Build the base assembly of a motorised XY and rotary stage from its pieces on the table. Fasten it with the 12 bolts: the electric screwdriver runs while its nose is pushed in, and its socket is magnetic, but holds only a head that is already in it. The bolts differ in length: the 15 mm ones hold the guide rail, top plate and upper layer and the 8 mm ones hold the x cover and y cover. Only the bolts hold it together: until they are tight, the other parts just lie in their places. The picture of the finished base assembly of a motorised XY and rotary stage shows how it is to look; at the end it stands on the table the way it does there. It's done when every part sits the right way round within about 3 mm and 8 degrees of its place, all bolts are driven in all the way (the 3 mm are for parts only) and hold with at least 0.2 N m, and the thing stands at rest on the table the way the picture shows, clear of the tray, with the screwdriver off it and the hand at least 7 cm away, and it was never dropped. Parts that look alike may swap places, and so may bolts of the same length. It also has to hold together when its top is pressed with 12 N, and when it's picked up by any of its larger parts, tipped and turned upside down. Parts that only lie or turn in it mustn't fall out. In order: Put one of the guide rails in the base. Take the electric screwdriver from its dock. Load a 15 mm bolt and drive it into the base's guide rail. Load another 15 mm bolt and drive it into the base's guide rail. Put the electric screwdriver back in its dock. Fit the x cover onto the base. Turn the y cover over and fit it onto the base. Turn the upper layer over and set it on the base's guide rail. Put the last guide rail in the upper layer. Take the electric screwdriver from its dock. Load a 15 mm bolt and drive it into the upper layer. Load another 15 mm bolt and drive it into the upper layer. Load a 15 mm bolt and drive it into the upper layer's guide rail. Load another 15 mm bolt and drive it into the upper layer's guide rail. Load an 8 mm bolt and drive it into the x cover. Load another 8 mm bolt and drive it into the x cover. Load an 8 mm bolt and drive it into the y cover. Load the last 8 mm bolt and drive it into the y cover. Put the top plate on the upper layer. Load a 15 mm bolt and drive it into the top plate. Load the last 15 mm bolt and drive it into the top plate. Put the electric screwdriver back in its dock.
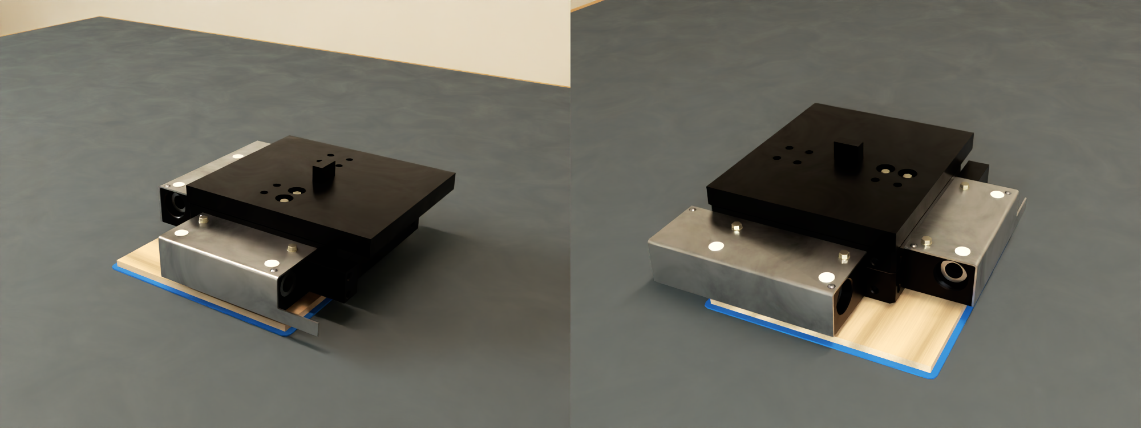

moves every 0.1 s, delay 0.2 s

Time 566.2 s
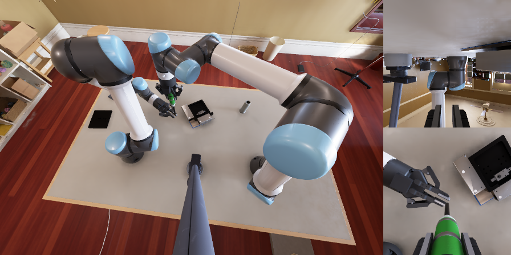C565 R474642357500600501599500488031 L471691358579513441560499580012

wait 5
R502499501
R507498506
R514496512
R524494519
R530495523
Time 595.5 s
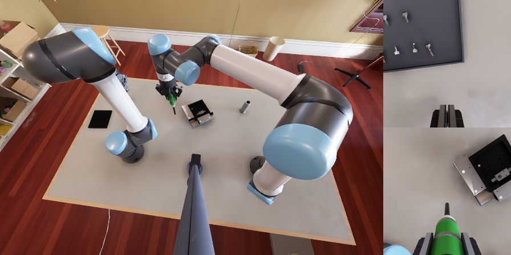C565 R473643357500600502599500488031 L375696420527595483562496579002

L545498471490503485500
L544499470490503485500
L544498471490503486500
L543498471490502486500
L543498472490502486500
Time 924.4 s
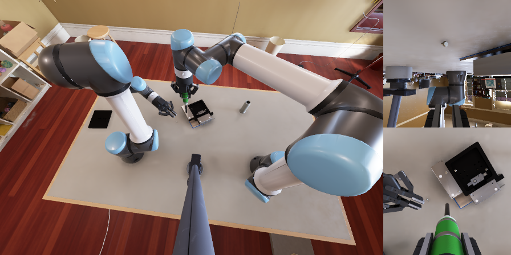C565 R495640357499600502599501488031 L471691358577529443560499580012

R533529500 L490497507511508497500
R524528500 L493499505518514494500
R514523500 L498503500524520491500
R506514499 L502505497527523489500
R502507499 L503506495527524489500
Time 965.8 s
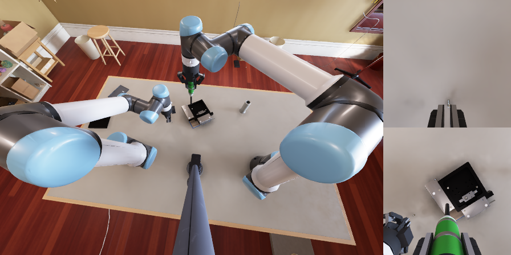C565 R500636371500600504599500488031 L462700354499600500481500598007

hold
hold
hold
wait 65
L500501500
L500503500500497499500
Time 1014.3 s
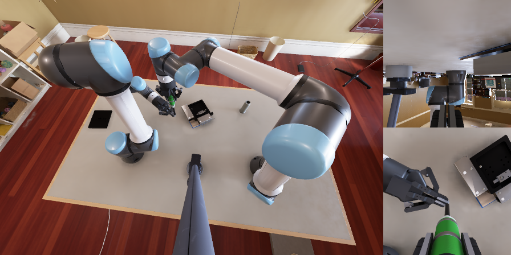C565 R473645357500600503599500488031 L471690358577529443560499580002

hold
R501499500
R501499499
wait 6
R500501500
R500503500
R500504500
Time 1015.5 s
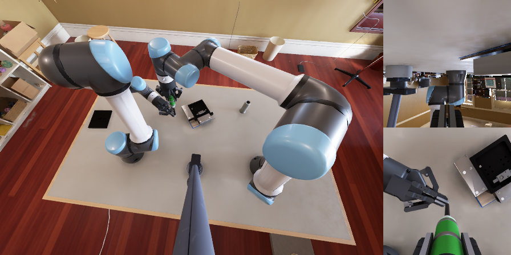C565 R473645357500600503599500488031 L471690358577529443560499580002

R500504500
R500506500
R500507499
R501507500
R501506500
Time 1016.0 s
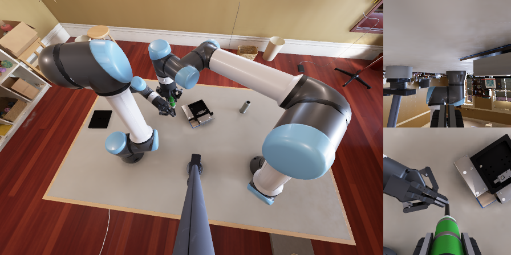C565 R473647357500600503599500488031 L471691358577529443560499580002

hold
L500498500
R500502500
R499500501
R499500501 L500498499500500500507
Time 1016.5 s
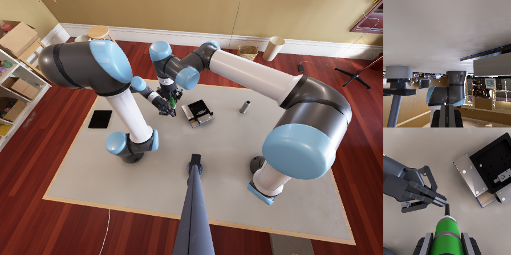C565 R474648356501600502599499488031 L471691359577529443560499580000

L500499499
R500499500500500500500 L500500500500500500500
hold
hold
hold
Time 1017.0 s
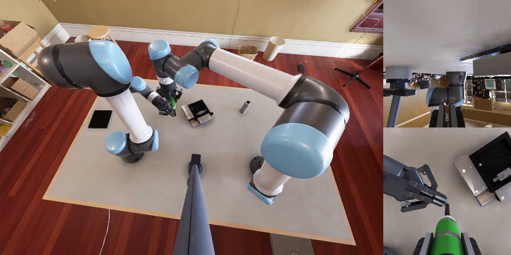C565 R473647356501600501599499488031 L471690359577530443559499580004

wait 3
R500500500
R500501501
R500503501 L500500500498500498500
R499503501 L501500499495500494500
R499503501 L501500499493500491500
L501500499493500490500
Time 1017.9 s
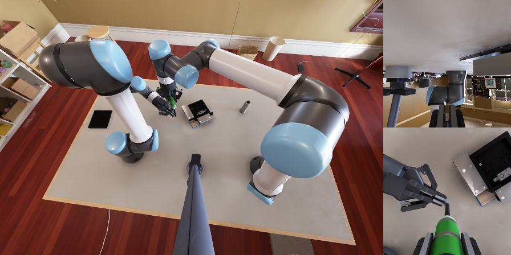C565 R473648356501600501599499488031 L471691359577527443560500580004

L501500499493500489500
R500502500 L501500499493500490500
L501500499494500492500
hold
R499499500 L501500500
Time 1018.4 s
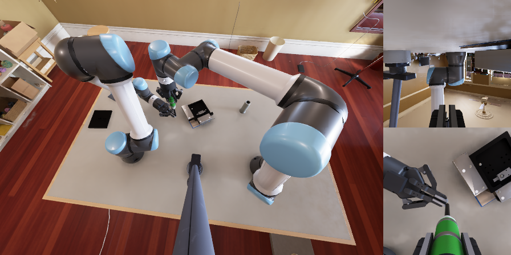C565 R473648357502600501599498488031 L471691358580506441559499581004

R499497500
R499497500
hold
hold
hold
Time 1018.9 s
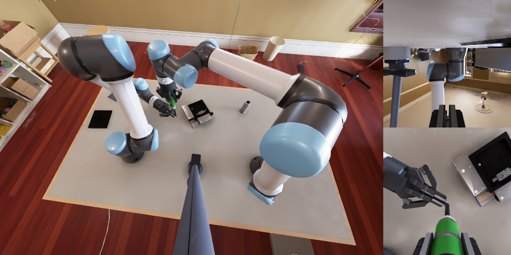C565 R473648356502600501599498488031 L471691358580504441559499580004

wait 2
R499498500
R500497500
R500495501
R500492501
R501490500
R500492500
R500495500
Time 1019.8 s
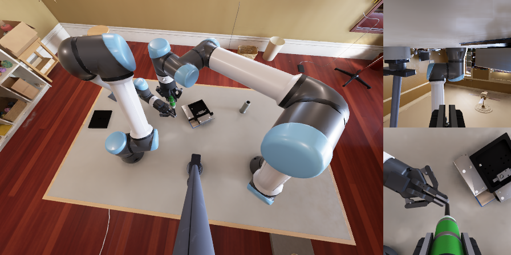C565 R473646357501600501599499488031 L471691358580504441559499581004

R500498500
hold
hold
hold
hold
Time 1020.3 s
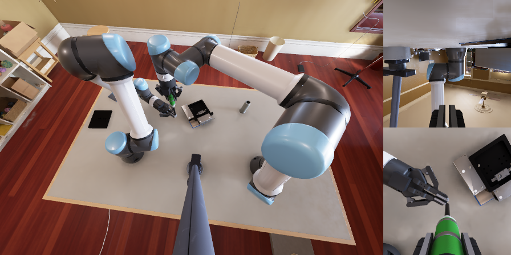C565 R473643357501600501599499488031 L471691358581504441559499581004

hold
hold
hold
hold
hold
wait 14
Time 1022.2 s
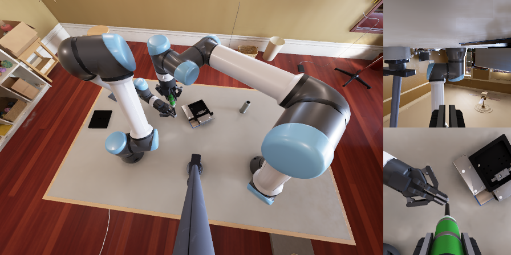C565 R473644357501600501599499488031 L471691358581504441559499581004

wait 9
L499500501
R500495500 L494502505
R500490500 L486504509501501501500
R501484500 L474504516505501503500
R500481499 L463503523508502505500
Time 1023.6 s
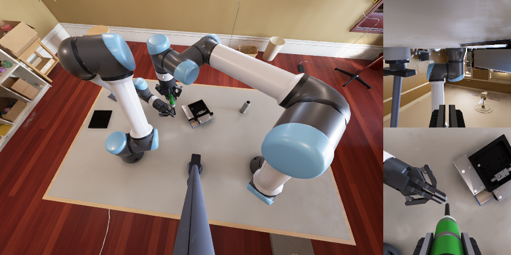C565 R473642357501600501599499488031 L469692360580504441559499580004

R500484499 L457500527510503506500
R500488500 L454499529512503508500
L455499528513502510500
L454500527513502511500
L454500527512502511500
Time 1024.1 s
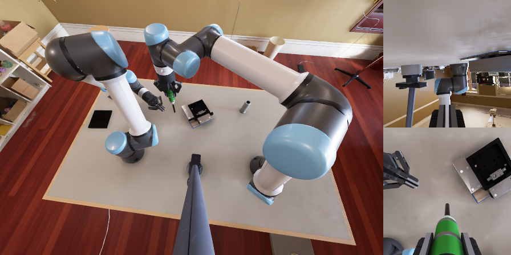C565 R473635356501600501599499488031 L448693373577523441562492578004

L454500528512502512500
L454500528512502513500
L453500530512501513500
L454499530511500513500
L453499530511499514500
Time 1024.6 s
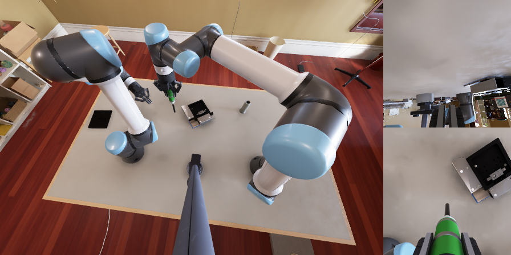C565 R473635356501600501599499488031 L422693388567552447566489574004

L453499529511498515500
L452499529511498516500
L452499530511497516500
L452499530511496517500
L453498529511496517500
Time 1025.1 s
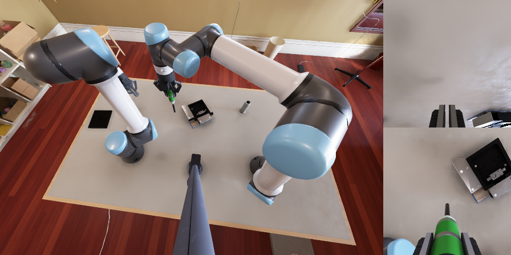C565 R473635357501600501599499488031 L397692404552577462566492574004

L454497528511496517500
L454496530510495517500
L455496531510493517500
L454498530510493518500
L455500528510493518500
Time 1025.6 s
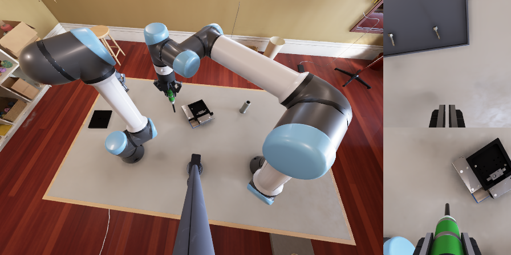C565 R473635356501600501599499488031 L371691420528594482561497579004

L458502525509493516500
L465504521508494513500
L478510514506496509500
L490517507503498505500
L498521503
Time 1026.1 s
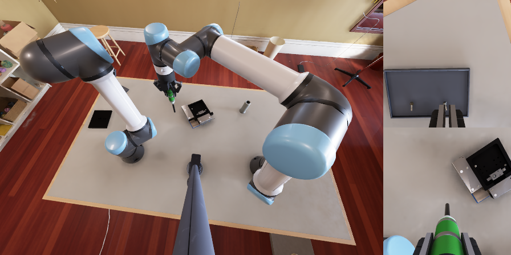C565 R473635356501600501599499488031 L349691433503600498551500586004

L501523500
L501522500
L500521500
L500516500
L500512499
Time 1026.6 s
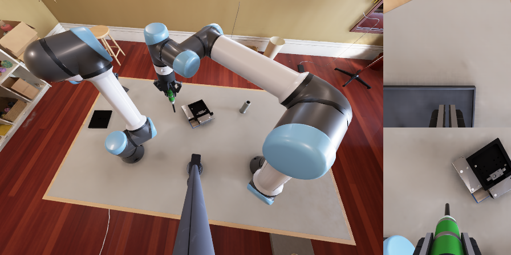C565 R473635356501600501599499488031 L348703434501600500550500586004

L500508499
L500506500
hold
L501501499500500500506
hold
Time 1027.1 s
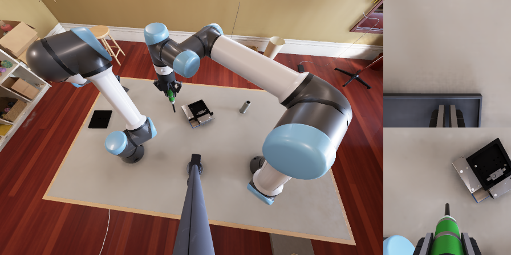C565 R473635357501600501599499488031 L348708434501600500550500586004

L500500500
hold
hold
L500499500
L500496500
L500490500
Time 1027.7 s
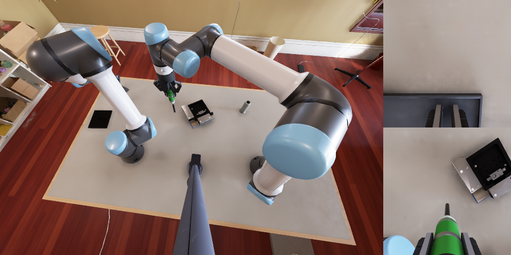C565 R473635356501600501599499488031 L348708434500600500550500586010

L499486500
L499487500
L500492500
L500495500
L500498500
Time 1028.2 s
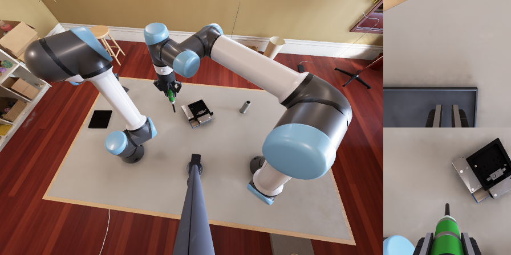C565 R473635357501600501599499488031 L348703433500600500550500586010

hold
hold
hold
hold
hold
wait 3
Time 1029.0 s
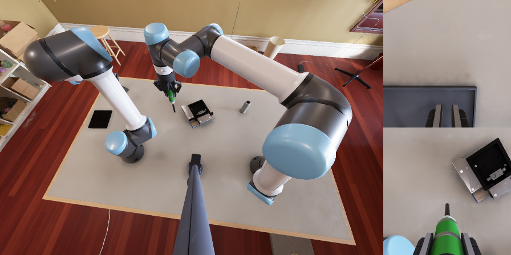C565 R473635356501600501599499488031 L348702434500600500550500586010

hold
hold
hold
hold
hold
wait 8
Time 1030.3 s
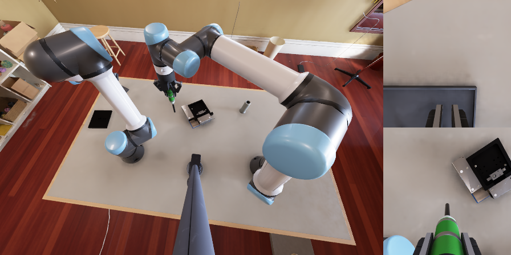C565 R473635356501600501599499488031 L348702434500600500550500586010

hold
hold
hold
hold
hold
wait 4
